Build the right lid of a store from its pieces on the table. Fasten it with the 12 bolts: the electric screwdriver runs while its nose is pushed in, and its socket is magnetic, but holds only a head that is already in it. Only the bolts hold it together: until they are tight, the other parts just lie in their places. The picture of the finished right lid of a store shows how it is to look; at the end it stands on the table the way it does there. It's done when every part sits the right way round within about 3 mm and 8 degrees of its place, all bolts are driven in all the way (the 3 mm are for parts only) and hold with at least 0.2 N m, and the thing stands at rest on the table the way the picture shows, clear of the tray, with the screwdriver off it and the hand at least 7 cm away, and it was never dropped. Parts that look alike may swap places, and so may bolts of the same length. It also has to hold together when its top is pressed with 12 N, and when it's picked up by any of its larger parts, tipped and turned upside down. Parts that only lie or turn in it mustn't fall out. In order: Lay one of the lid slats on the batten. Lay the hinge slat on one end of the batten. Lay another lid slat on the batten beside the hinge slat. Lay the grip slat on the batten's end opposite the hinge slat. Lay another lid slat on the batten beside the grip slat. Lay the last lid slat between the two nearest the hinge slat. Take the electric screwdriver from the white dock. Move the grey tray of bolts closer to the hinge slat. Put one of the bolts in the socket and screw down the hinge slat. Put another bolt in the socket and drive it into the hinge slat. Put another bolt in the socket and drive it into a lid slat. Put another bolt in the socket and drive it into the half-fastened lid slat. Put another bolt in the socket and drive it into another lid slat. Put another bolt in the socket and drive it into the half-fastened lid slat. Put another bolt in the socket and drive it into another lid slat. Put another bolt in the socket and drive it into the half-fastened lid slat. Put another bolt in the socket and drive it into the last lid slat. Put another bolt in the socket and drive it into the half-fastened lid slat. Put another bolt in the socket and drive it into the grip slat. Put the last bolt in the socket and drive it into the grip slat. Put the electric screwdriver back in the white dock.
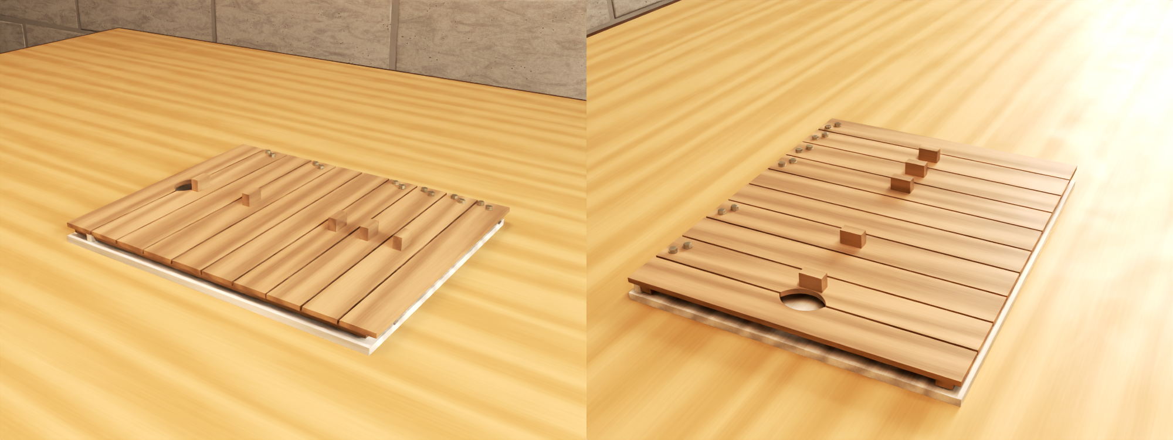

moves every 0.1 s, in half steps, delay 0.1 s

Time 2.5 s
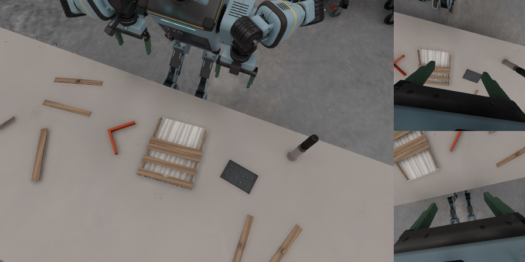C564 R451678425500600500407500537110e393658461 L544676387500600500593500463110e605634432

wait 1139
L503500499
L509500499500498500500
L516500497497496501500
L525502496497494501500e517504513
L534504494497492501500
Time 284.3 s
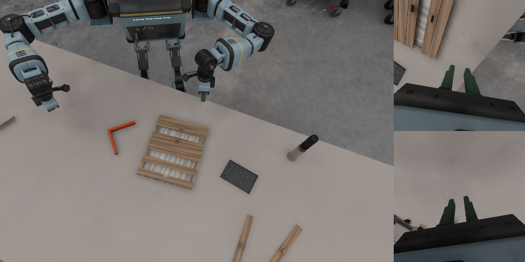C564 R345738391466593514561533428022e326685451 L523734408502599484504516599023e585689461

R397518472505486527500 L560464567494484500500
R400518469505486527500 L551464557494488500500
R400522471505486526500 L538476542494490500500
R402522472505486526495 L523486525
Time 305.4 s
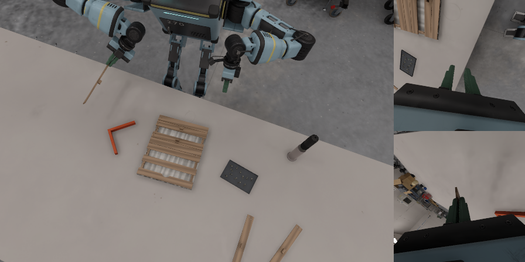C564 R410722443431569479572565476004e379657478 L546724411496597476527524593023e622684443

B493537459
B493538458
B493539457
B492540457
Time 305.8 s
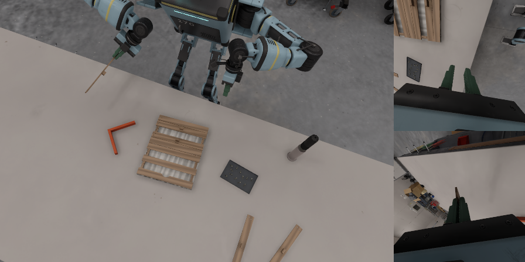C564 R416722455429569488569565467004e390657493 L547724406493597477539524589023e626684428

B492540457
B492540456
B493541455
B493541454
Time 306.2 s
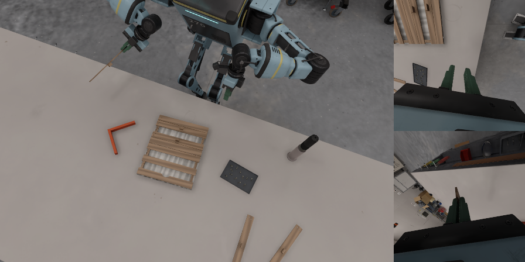C564 R424722466428569497564565458004e403657507 L548724400490597478550524583023e629684412

B492541454
B492542455
B492542455
B492542454
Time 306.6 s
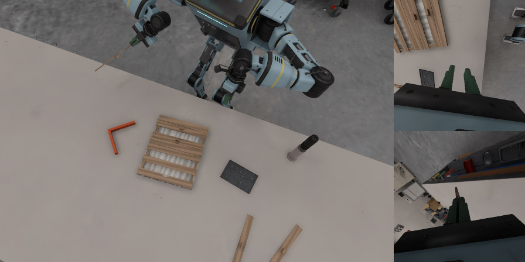C564 R434722476428569507557565450004e419657520 L547724394487597480561524575023e630684394

B492541454
B493541455
B493541455
B492541455
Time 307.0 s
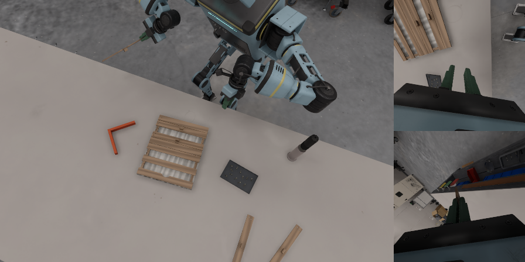C564 R445722485430569517550565442004e436657531 L546724388484597482571524566023e628684377

B492540456
B492539457
B493539457
B493539457
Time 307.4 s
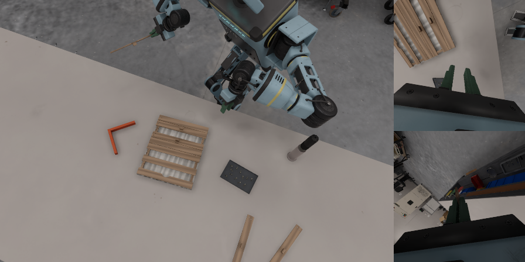C564 R457722493433569526542565436004e454657539 L544724383482597484579524556023e624684361

B493538458
B493537460
B493536461
B493535461
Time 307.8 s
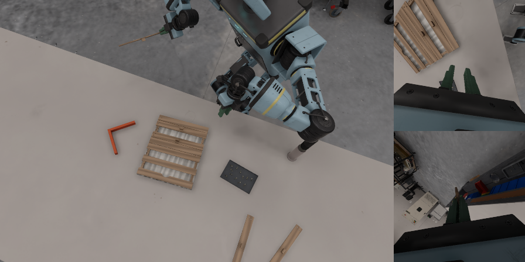C564 R469722498437569535533565432004e472657544 L542724378480597486586524546023e618684346

B493534462
B493533464
B494532465
B494531466
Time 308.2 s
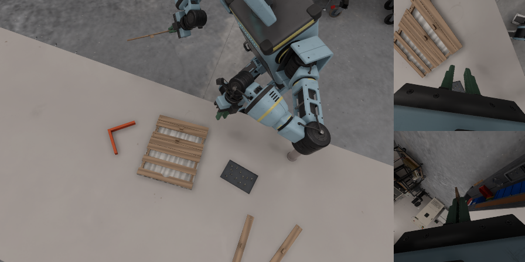C564 R480722501441569542525565428004e489657547 L539724374479597489590524536023e611684334

B494530467
B494528469
B495527471
B495525472
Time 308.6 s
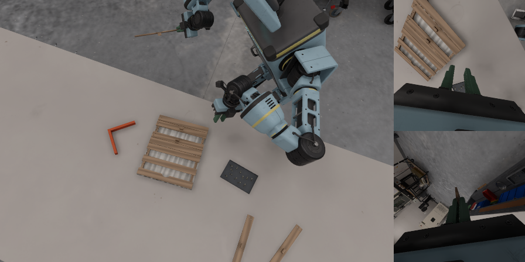C564 R490722503445569547518565426004e504657548 L536724371478597491593524527023e604684324

B495524473
B495522475
B496521477
B496520479
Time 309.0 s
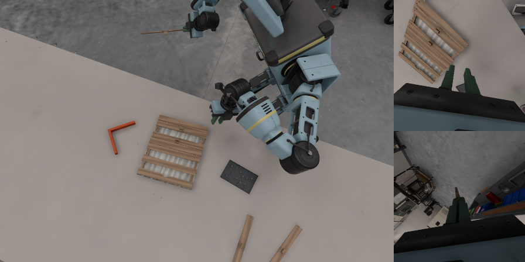C564 R498722504449569551512565425004e515657547 L534724369477597493595524519023e597684316

B496518481
B496516482
B497514484
B498512486
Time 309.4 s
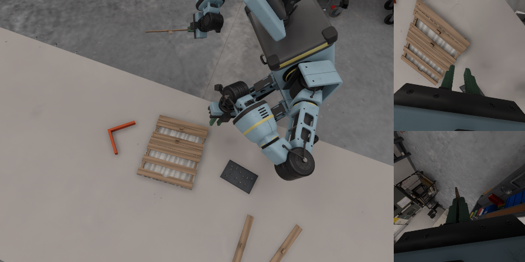C564 R504722504452569554508565424004e524657546 L532724367477597494596524514023e592684310

B498511488
B498509490
B498507492
B498505494
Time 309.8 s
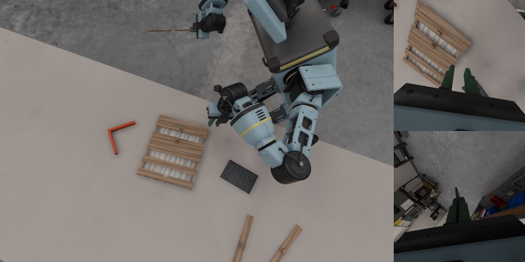C564 R508722504454569556505565424004e530657546 L531724366476597495596524511023e588684307

B499504496
hold
hold
hold
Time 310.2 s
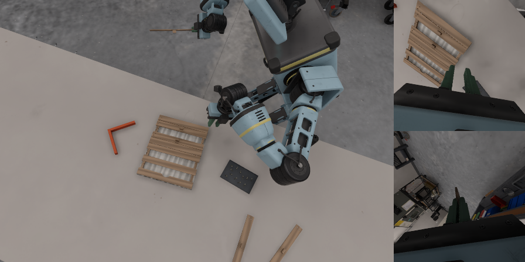C564 R509722504455569556505565424004e532657545 L531724365476597495597524510023e587684306

hold
hold
hold
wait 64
L500500500500500500504
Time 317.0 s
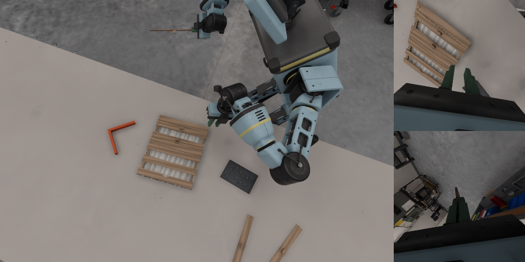C564 R509722504455569556505565424004e532657545 L531724366476597495597524510023e587684306

R501500492496500494500 L498498506499508502500
R501500481492498486500 L493496512501518503500
R499500463484496475500 L484490526502536505500
R499500444473496462500 L478486537502552507500
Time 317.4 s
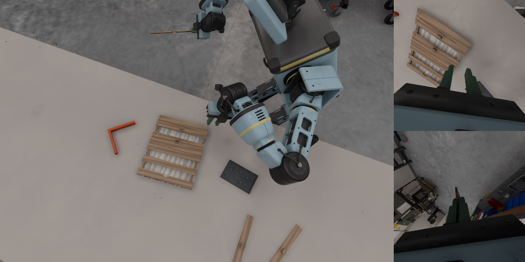C564 R509722501459574553510561422004e532657545 L529723367475597498597525501027e587684306

R501498430466494453500 L475484544502562511500
R501498423462494452500 L474484548501566513505
R501496422462492452500 L474482548501566515500e485498507
R501494422461492451500e484522486 L472480547499566519504
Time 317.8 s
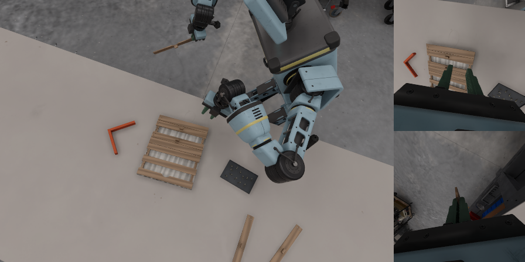C564 R509722486487594531530533411004e530659545 L524720377469594512584533458032e584685308

R502492420458492452500 L474480548499566521500
R502490420455492455500 L474482548500564523500
R501490422454492457500 L474484548499562525500
R500488421454492457500 L473480550498562529504
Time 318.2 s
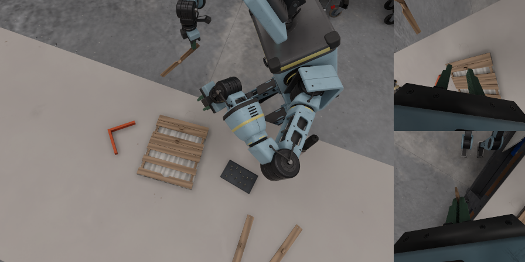C564 R510720469521598500541492409004e526666541 L518716387464589528549544424036e580685309

R500486421453492459500 L473480550496562533500
R499484423451492460500 L474482548496560535500
R499482423450494462500 L474482546494558534500
R498482425450496462500e485554467 L474482546494554534500e481504512
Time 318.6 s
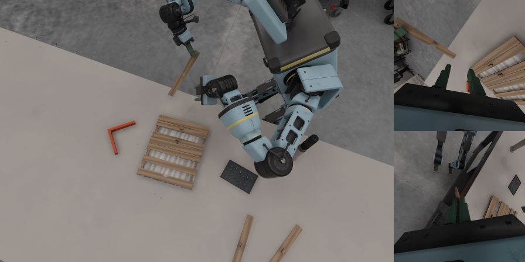C564 R510716452550581471537449422004e522677535 L512712398460581543499546411040e576687312

R499482429451498465500 L474496541496540528500
R498482435455498471500 L476514536497526518500
R497486450465500479500 L481522527
R499490470478500485500 L487522517501504503500
